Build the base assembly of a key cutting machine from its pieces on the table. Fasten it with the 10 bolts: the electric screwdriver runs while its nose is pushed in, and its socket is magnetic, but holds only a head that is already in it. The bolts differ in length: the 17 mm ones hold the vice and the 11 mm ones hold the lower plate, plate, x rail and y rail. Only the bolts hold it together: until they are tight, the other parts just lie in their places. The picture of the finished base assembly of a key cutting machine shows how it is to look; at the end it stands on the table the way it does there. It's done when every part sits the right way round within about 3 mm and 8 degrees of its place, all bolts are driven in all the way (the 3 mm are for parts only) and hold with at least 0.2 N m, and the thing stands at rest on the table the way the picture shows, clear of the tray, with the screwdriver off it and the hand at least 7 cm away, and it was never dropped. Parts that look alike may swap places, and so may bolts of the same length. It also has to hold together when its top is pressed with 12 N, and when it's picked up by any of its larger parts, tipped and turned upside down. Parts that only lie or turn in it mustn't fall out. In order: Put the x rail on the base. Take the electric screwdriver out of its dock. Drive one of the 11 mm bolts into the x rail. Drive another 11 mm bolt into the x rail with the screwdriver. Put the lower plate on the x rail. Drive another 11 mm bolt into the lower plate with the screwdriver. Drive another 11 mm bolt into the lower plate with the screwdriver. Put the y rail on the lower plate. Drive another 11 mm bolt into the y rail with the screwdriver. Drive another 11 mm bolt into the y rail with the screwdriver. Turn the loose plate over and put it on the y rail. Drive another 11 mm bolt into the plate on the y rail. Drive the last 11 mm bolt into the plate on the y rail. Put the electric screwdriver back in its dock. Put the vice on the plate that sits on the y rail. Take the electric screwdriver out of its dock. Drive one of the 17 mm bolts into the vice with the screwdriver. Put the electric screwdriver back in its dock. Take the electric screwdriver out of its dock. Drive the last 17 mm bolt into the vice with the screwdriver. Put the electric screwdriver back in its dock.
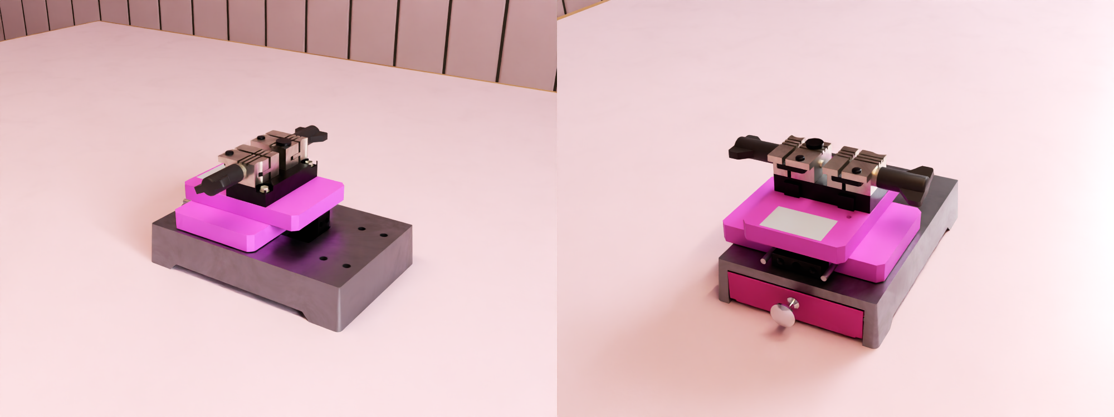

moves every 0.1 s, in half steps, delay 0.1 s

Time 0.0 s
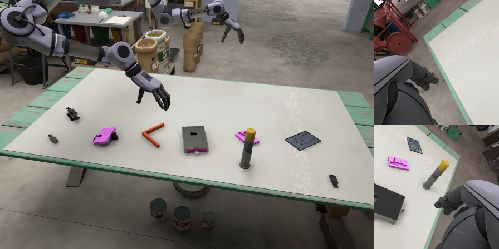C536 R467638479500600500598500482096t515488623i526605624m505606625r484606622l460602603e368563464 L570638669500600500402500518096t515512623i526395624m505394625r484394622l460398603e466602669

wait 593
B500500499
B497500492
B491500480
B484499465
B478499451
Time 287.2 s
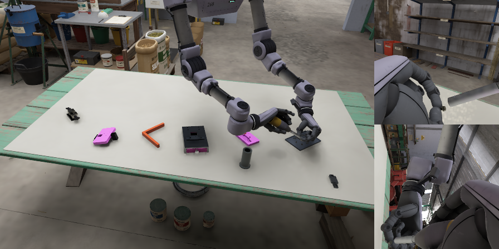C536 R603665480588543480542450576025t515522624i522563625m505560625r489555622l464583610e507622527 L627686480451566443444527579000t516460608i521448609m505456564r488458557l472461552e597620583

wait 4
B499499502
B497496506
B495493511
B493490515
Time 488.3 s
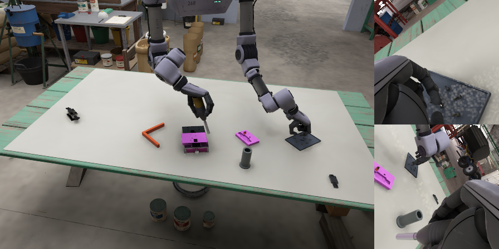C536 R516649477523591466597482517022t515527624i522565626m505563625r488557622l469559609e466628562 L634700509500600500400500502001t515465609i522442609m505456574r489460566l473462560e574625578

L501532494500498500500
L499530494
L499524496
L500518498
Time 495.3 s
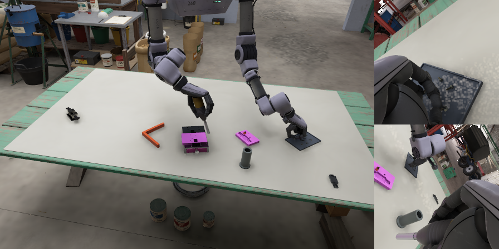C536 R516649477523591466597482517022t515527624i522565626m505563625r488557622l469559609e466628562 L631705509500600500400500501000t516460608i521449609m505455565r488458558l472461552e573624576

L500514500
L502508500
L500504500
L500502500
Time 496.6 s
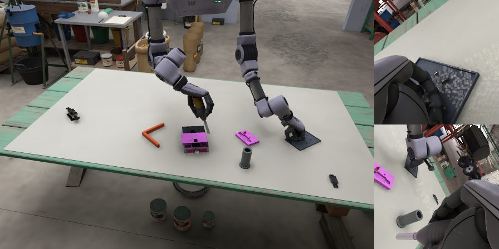C536 R516649477523591466597482517022t515527624i522565626m505563625r488557622l469559609e466628562 L631708509500600500400500501000t516460608i521449609m505455565r488458558l472461552e573624575

hold
Lt500502500i500498500
Lt500504500i500495500m500501503r500501502l500501502
Lt500504500i501494500m500501505r500501505l500501504
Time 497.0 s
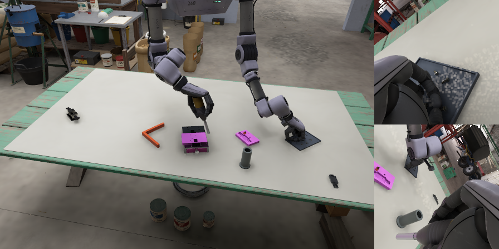C536 R516649477523591466597482517022t515527624i522565626m505563625r488557622l469559609e466628562 L631708509500600500400500501000t515462608i521447609m505455565r488458558l472461552e573624575

Lm500500506r500501506l500502505
Lm500500506r500501505l500501505
Lr500501504
hold
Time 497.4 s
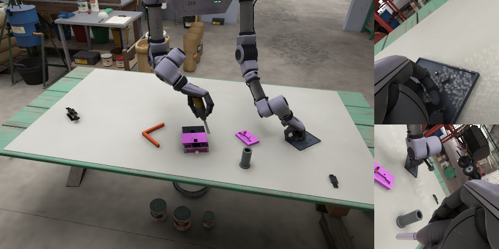C536 R516649477523591466597482517022t515527624i522565626m505563625r488557622l469559609e466628562 L631708509500600500400500501001t515465608i522442609m505456572r489460564l473463558e573624575

L500496502m500500501l500500501
L501488504
L501478506
L499470506498500500500
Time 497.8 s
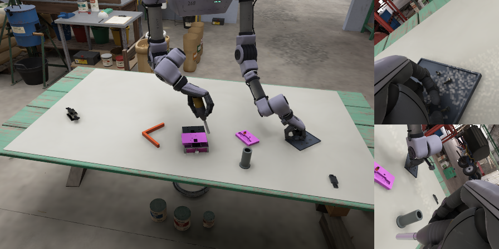C536 R516649477523591466597482517022t515527624i522565626m505563625r488557622l469559609e466628562 L631706510500600500400500501001t515465608i522442609m505456574r489460566l473462559e573624576

L497468507
L500470508
L501476506
L500484502
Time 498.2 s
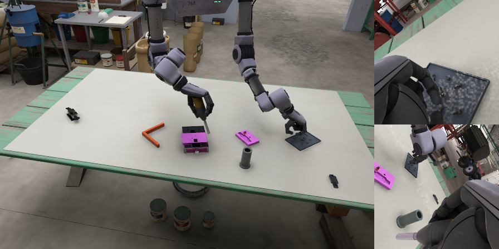C536 R516649477523591466597482517022t515527624i522565626m505563625r488557622l469559609e466628562 L631700512500600499400500501001t515465608i522442609m505456574r489460566l473462559e571626581

hold
L498498500
hold
hold
hold
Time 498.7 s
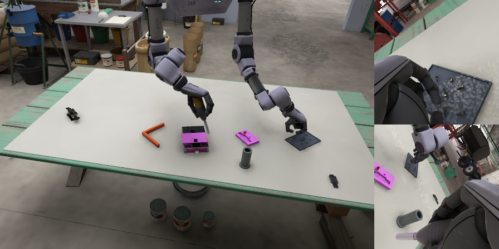C536 R516649477523591466597482517022t515527624i522565626m505563625r488557622l469559609e466628562 L631698512500600499400500501001t515465608i522442609m505456574r489460566l473462559e571626582

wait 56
Rt506539483 L502502500
L501506496500496502500
L500512492500492502500
L501522487501488504500
L501528485501484504500
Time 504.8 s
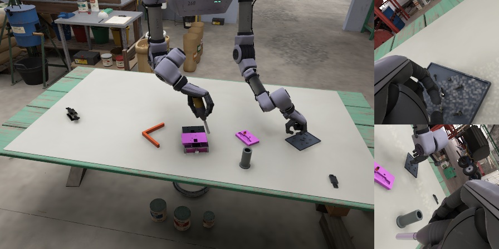C536 R516649477523591466597482517022t515527624i522565626m505563625r488557622l469559609e466628562 L631700511499600500400499497001t515465608i522442609m505456574r489460566l473462559e571626580

L501528485501484504500
L497526488501488504500
L497522495
L498516500500498500500
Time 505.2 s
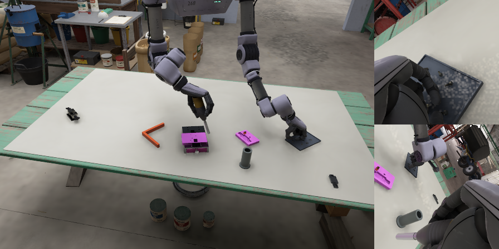C536 R516649477523591465597482517022t515527624i522565626m505563625r488557622l469559609e466628563 L630706508496600500401496487001t515465608i522442609m505456574r489460566l473462559e574623572

L500510500
Rt505539483 L500506500
hold
L500502500
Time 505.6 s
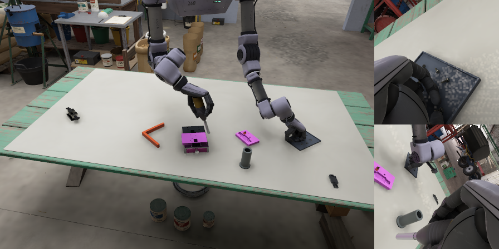C536 R516649477523591466597482517022t515527624i522565626m505563625r488557622l469559609e466628562 L630708508496600500401496486001t515465608i522442609m505456574r489460566l473462559e575622570

hold
hold
Li500500501
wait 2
L498502500
L498504500t500498500i500502500
hold
Lt501496499i500504499m500500497r500500498l500500498
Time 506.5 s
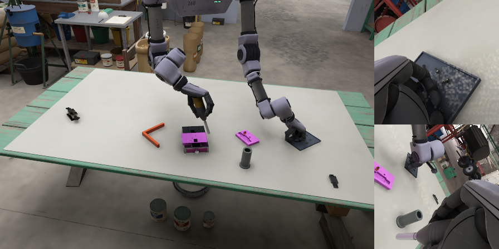C536 R516649477523591466597482517022t515527624i522565626m505563625r488557622l469559609e466628562 L630709508496600500401496486001t515465608i522443609m505456574r489460566l473462559e575622570

Li500503499r500500497
Lt501497499m500500497r500500497l500500497
L500502500t499501501i500498501m500500503r500500502l500500502
L500504500i500497502l500500502
